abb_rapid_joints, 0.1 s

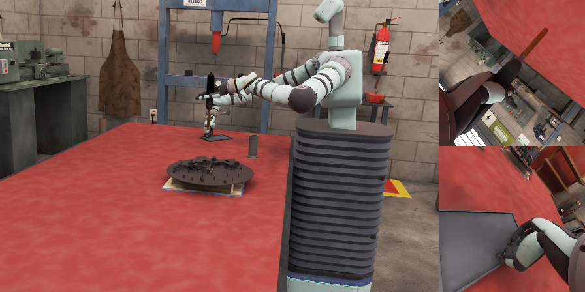R joints 62 22 -36 33 107 -77 -56, 611 -142 1, 0 -1 -100, 19 98 -1, 6, tips 14 26 91, 15 53 92, 6 36 62. L joints 35 71 -30 124 26 -68 -2, 565 336 277, 76 64 -16, -60 77 21, 0, tips 20 -59 96, 17 -61 104, 4 -32 102. Torso joints 242. Base. Camera 225 1936 501, 15 -96 -25, -98 -17 5
T_ROB_R: MoveAbsJ [62.1,22.3,-35.9,32.9,107.0,-77.4,-55.8], vmax, fine, tool0;
T_ROB_R: g_MoveTo 5.8;
T_ROB_R: Set_thumb [14.3,26.2,90.6];
T_ROB_R: Set_index [15.0,52.9,91.9];
T_ROB_R: Set_middle [5.5,36.1,62.3];
T_ROB_L: MoveAbsJ [34.7,71.4,-30.3,124.4,25.6,-68.5,-2.1], vmax, fine, tool0;
T_ROB_L: g_MoveTo 0.0;
T_ROB_L: Set_thumb [20.0,-58.7,96.5];
T_ROB_L: Set_index [16.7,-60.9,104.4];
T_ROB_L: Set_middle [4.2,-31.7,102.3];
Set_torso [242.4];
Set_base [0.0,0.0,0.0];

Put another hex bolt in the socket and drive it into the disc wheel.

T_ROB_R: MoveAbsJ [62.1,22.3,-35.9,32.8,107.0,-77.3,-55.9], vmax, fine, tool0;
T_ROB_R: g_MoveTo 3.0;
T_ROB_R: Set_thumb [14.3,29.2,90.6];
T_ROB_R: Set_index [15.0,49.9,91.9];
T_ROB_R: Set_middle [5.5,36.2,62.2];
T_ROB_L: MoveAbsJ [34.8,71.5,-30.2,124.5,26.0,-68.5,-2.1], vmax, fine, tool0;
T_ROB_L: Set_thumb [21.1,-69.9,88.4];
T_ROB_L: Set_index [16.7,-47.2,100.6];
T_ROB_L: Set_middle [4.2,-29.9,101.1];
Set_base [0.0,-0.2,0.0];
